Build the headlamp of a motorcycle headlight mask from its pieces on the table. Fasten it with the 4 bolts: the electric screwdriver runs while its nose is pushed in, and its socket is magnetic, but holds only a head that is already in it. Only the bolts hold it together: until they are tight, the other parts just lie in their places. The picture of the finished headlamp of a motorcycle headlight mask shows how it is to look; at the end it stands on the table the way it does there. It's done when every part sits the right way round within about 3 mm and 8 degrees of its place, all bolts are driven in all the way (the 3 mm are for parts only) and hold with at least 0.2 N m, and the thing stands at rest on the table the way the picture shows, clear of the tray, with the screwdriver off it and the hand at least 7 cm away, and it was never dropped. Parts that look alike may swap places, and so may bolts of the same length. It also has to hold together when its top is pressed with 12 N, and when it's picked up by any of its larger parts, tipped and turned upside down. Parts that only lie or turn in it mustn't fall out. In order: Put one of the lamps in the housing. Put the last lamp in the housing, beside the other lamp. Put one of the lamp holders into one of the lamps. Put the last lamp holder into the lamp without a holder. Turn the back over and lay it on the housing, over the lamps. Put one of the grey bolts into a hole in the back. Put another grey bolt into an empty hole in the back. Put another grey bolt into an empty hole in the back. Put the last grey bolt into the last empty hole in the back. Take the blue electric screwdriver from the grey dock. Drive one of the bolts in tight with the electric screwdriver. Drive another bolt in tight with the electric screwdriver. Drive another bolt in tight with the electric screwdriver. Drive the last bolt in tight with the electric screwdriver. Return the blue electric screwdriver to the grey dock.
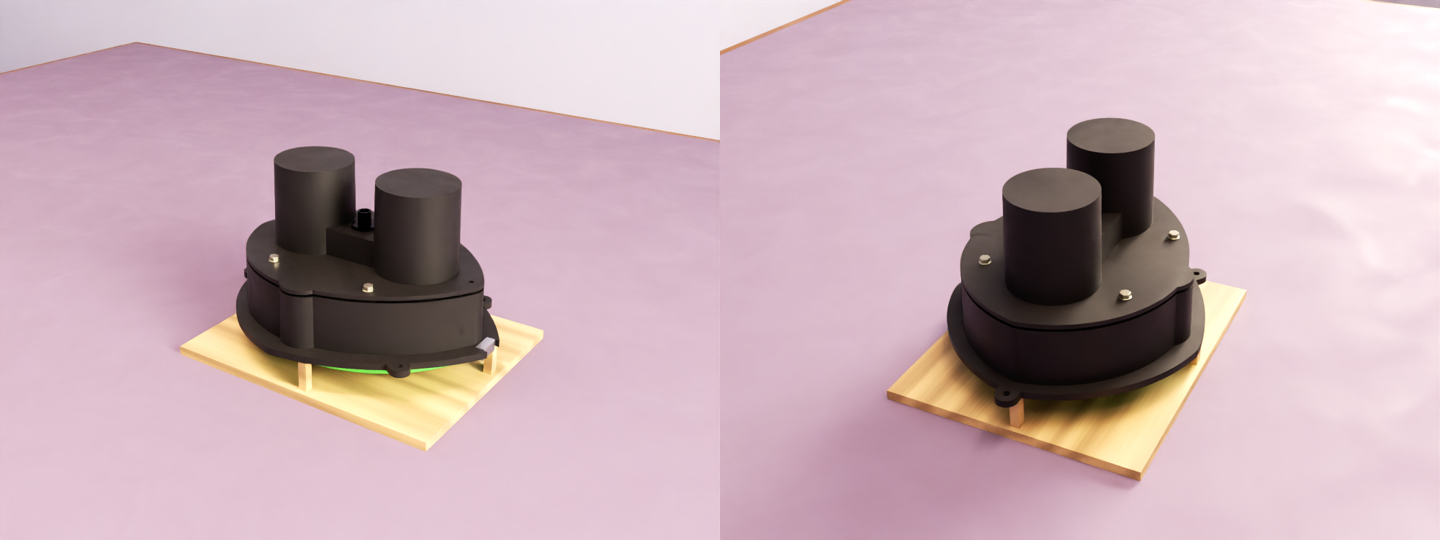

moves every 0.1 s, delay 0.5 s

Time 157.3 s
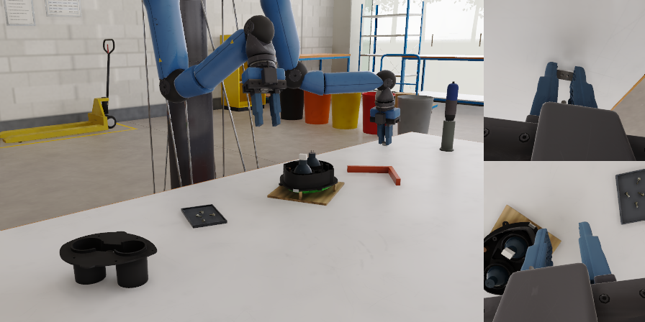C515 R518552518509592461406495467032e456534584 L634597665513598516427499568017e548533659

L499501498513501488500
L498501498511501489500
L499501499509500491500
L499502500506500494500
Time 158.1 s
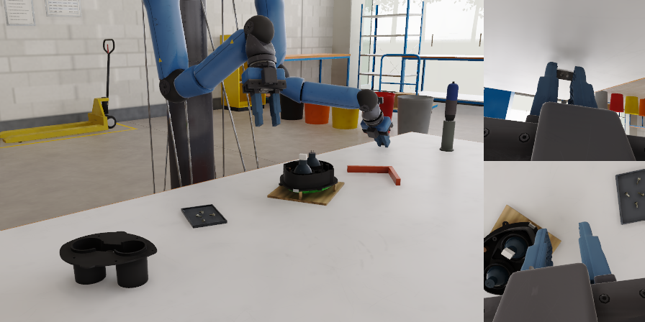C515 R518552518509592461406495467032e456534584 L633598664547573550427500569017e532535659

hold
L500500500
hold
hold
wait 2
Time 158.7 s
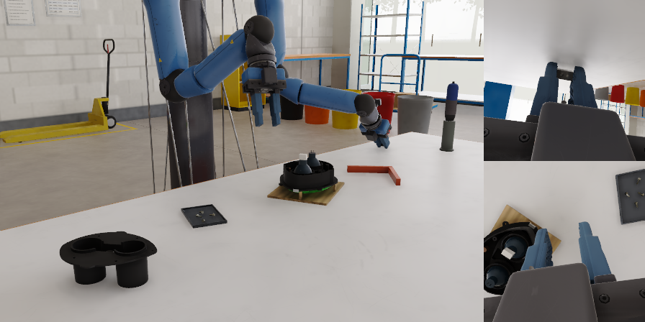C515 R518552518509592461406495467032e456534584 L633598664549570552427500569017e531535659

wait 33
L500500500500500500519
hold
hold
hold
hold
hold
L500497500
L500491500
L500487501497500503500
L502486503492500508500
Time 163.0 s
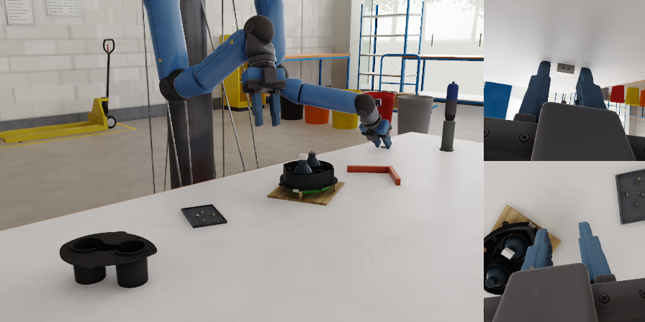C515 R518552518509592461406495467032e456534584 L633598664549570552427500569036e531535659

L503488503485499514500
L501493501479499520500
L499497499475500524500
L499498498474501525500
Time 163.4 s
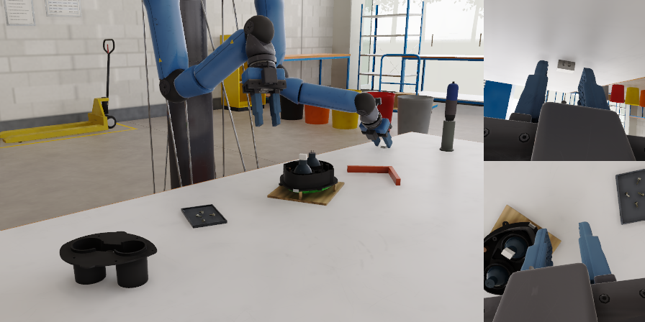C515 R518552518509592461406495467032e456534584 L633597664549570552427500568036e531535659

L499497498473500525500
L498496498473500525500
L498495498474500525500
L499493499475500525500
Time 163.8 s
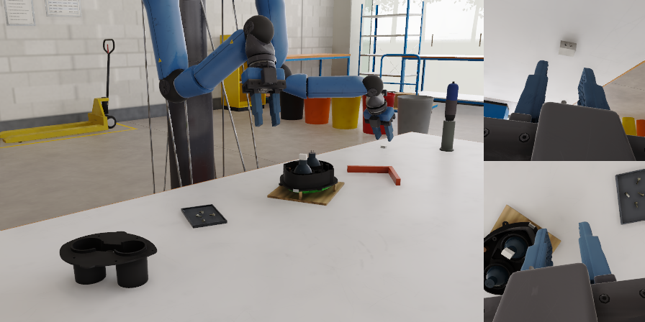C515 R518552518509592461406495467032e456534584 L634592665532588535427500568036e536534658

L500492500477500522500
L501493502482500517500
L502496503488500512500
L503501504494500506500
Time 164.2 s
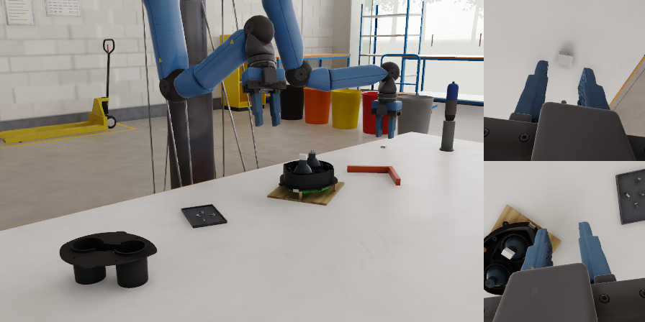C515 R518552518509592461406495467032e456534584 L633591664496600496427500569036e555531661

L503504504
hold
L501501501
hold
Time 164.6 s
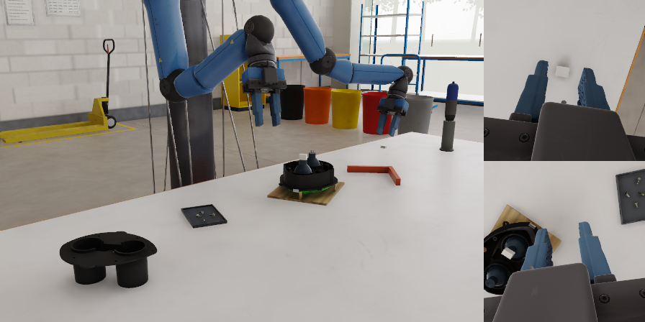C515 R518552518509592461406495467032e456534584 L633589664465587464428500569036e577520670

L500500500
hold
hold
hold
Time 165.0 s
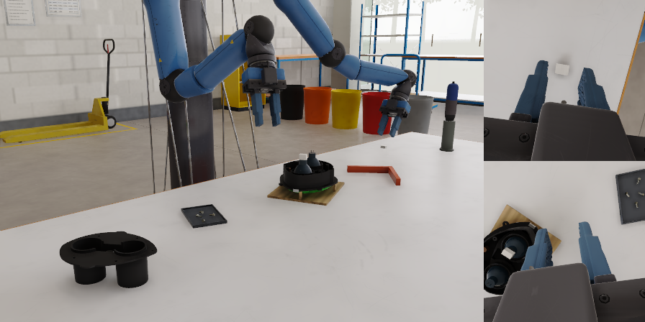C515 R518552518509592461406495467032e456534584 L634589665461582459428500569036e583515672

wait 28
L499501500
L498503499
L498504499
L499505498
L499505498500499500500
L499505499
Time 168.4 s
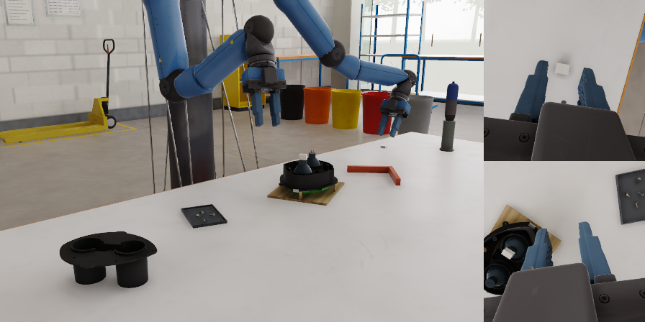C515 R518552518509592461406495467032e456534584 L634589665461583459428500569036e583515672

L498505499
L499504499
L498505498
L498505499
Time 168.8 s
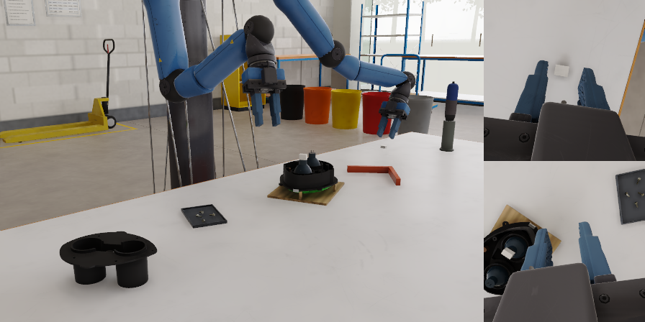C515 R518552518509592461406495467032e456534584 L633591665461583459428500569036e583516672

L498504499
L499504499
L499505499
L499505499
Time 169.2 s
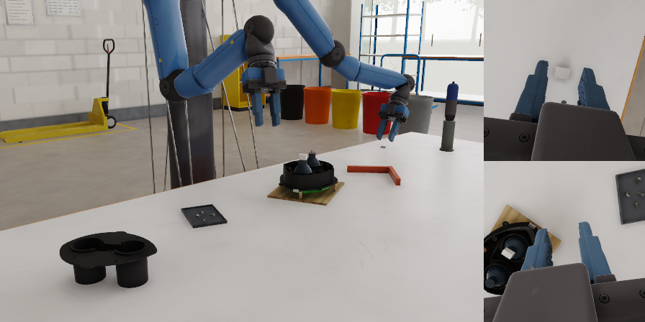C515 R518552518509592461406495467032e456534584 L633594664461582459427500568036e583515672

L499504499
L499504499
L499504499
L500503500
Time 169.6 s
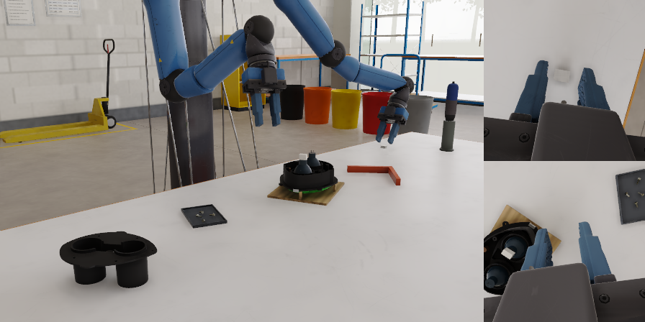C515 R518552518509592461406495467032e456534584 L632596663461583459427500568036e583515672

L500503500
L500503500
L500503500
L500500500
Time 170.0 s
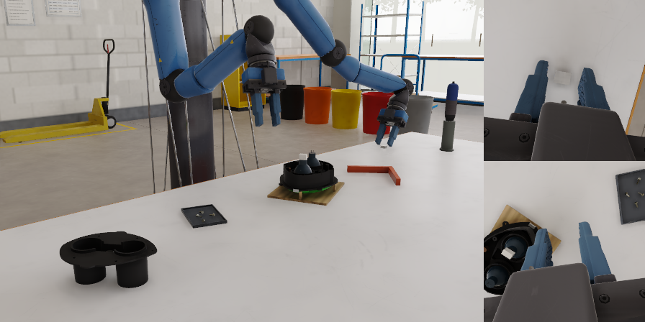C515 R518552518509592461406495467032e456534584 L632598663461583459427500568036e584515672

hold
hold
hold
hold
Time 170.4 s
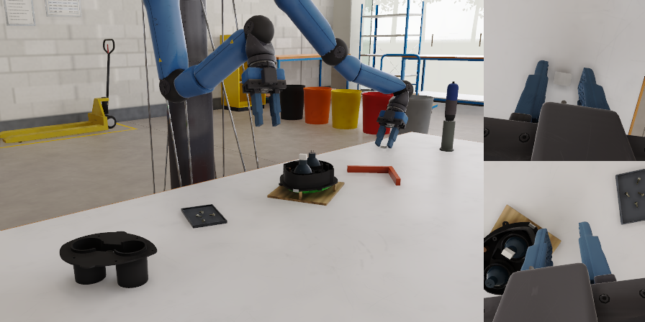C515 R518552518509592461406495467032e456534584 L632599663461582459427500568036e585514672

hold
L501500500500500500464
hold
hold
